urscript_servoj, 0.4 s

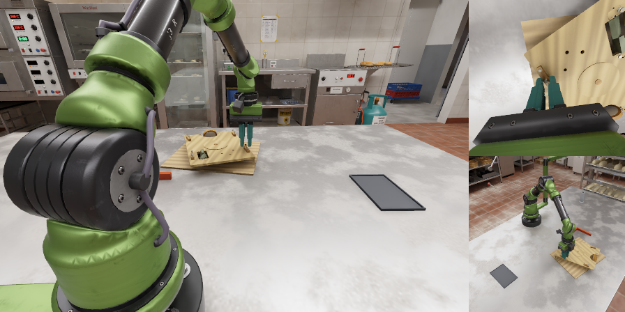R joints 16 43 -6 81 -14 66 -34, 473 -177 59, 0 -1 -100, 14 99 -1, 13. Camera -174 -122 314, 90 -2 -43, -3 -100 -1
servoj([0.2875, 0.7493, -0.1047, 1.4080, -0.2383, 1.1587, -0.5894])
rq_move(221)

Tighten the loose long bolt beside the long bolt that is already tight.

servoj([0.3753, 0.7341, 0.0405, 1.4281, -0.3488, 1.1424, -1.1219])
rq_move(223)
